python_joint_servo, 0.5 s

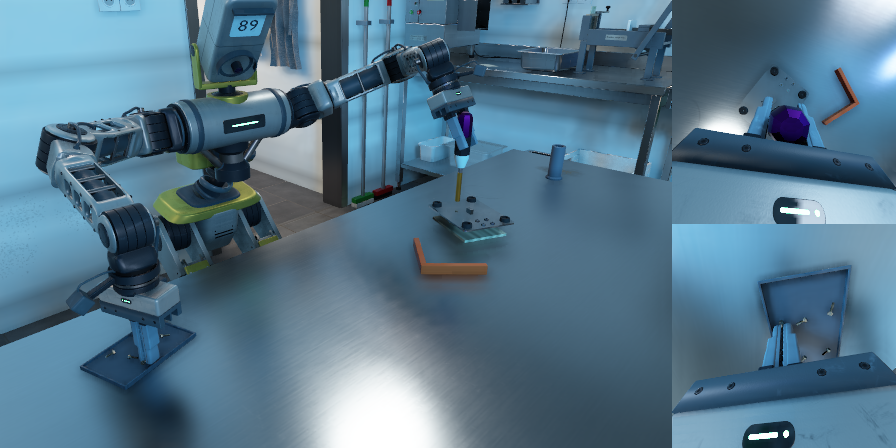R joints 105 51 -121 56 -71 80 66, 529 -460 15, 0 0 -100, -91 -41 0, 2. L joints 128 56 -110 95 -89 77 -137, 539 310 208, 50 4 -86, 9 -100 0, 32. Torso joints 233. Base. Camera 1217 -691 521, -68 61 -40, 67 75 0
right.servo_j([1.836, 0.897, -2.114, 0.980, -1.243, 1.394, 1.152])
right.gripper.move(0.002)
left.servo_j([2.232, 0.972, -1.928, 1.659, -1.550, 1.346, -2.391])
left.gripper.move(0.032)
torso.move(0.233)
base.move(0.000, 0.000, 0.000)

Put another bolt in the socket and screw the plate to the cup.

right.servo_j([1.867, 0.916, -2.100, 1.022, -1.239, 1.414, 1.141])
right.gripper.move(0.000)
left.servo_j([2.256, 0.926, -1.909, 1.673, -1.538, 1.390, -2.312])
left.gripper.move(0.022)
